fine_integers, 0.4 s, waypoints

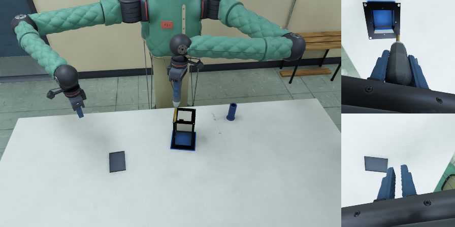R 682 -477 272, 0 0 -100, -90 -43 0, 12. L 671 -42 358, 16 -6 -98, 90 -40 17, 32. Base. Camera 1534 -140 1114, -69 5 -72, 8 100 -1
68241,-47735,27202,26535,-16784,18,1206,67096,-4238,35803,25099,16373,1540,3215,0,0,0

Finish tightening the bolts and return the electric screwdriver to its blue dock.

68224,-47725,27219,26534,-16784,17,1206,67116,-4237,35252,25000,16315,1562,1781,-2,-2,1
